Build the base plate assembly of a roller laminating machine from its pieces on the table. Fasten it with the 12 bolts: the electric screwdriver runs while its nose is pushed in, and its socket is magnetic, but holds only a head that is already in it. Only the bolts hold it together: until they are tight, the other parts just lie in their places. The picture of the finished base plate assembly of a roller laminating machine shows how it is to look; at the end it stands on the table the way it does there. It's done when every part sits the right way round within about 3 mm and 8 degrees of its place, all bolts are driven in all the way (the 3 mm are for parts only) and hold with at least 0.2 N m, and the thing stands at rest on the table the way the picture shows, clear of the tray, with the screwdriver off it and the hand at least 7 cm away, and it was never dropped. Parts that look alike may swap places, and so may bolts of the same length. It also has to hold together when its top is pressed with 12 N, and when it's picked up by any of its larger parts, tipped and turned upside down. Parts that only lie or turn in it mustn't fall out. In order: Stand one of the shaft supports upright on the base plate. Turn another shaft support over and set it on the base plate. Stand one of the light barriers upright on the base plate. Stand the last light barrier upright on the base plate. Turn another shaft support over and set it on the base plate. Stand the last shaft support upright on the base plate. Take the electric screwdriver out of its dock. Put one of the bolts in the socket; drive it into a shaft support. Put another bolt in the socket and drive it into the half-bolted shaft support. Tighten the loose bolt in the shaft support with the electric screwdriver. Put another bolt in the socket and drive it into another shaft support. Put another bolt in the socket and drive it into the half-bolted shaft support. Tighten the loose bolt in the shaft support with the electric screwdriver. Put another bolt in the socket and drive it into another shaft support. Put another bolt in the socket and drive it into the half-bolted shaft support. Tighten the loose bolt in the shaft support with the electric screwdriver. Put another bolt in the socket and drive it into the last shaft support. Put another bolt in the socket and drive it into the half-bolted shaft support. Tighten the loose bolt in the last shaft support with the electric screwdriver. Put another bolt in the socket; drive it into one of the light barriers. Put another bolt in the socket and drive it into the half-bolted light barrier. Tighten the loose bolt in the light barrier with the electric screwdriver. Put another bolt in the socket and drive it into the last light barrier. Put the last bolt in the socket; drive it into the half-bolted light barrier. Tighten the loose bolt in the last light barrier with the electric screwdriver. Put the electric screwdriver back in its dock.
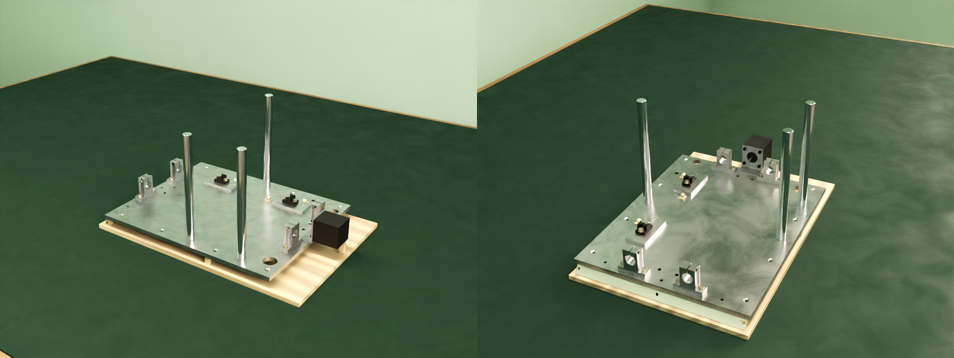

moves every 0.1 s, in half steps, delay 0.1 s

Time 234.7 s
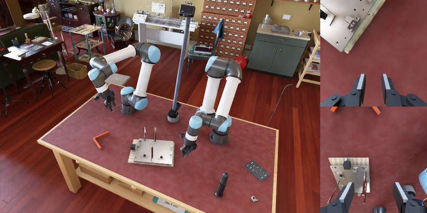C537 R418738559534594497510500600062 L549787492485599491579517559026

L588502456496430517500
L588502456496430517500
L588502451496430517500
L588502451494430517504
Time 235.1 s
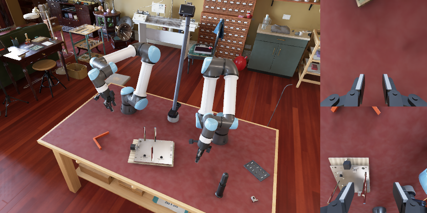C537 R418738559534594497510500600062 L568788482479596480536527589029

L588502451494430517500
L586502452492430518500
L586502452493432520500
L589504453491432521500
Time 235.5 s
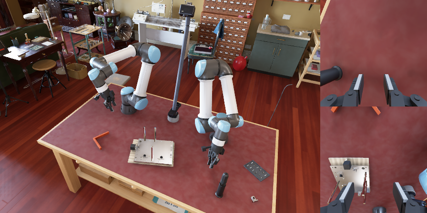C537 R418738559534594497510500600062 L587788472480592465482531593033

L591504453491432521500
L569504463492446518505
L534502482495474509500
hold
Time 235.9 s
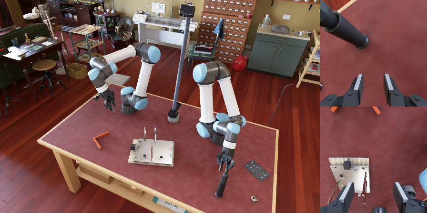C537 R418738559534594497510500600062 L605789462484586452437529572034

L500500500
L500500500499500498497
hold
hold
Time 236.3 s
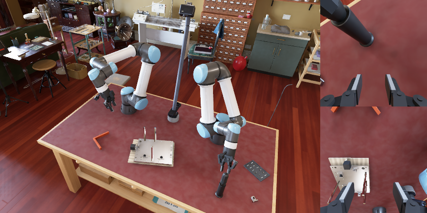C537 R418738559534594497510500600062 L606789462486586451435530570038

hold
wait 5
L502500499500498500500
hold
hold
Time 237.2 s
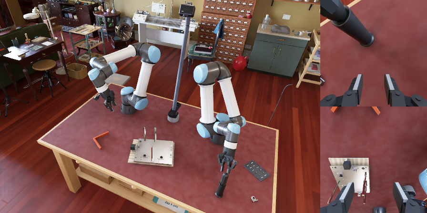C537 R418738559534594497510500600062 L606789462486586450435530570035

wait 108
L507498495501496502500
L515494490500488504500
L529488480496478506500
L542486470495466509500
